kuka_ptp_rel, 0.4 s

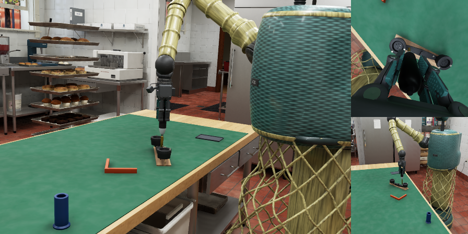R joints 141 40 13 136 -85 -40 64, 500 -285 212, -1 -1 -100, 6 -100 1, 32. Torso joints 734. Base. Camera 775 1249 523, -21 -96 -20, -98 20 5

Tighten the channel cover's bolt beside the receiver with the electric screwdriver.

PTP_REL {A1 -0.62, A2 -0.34, A3 -0.37, A4 0.56, A5 -1.68, A6 0.79, A7 1.65}
GRIP(22.2)
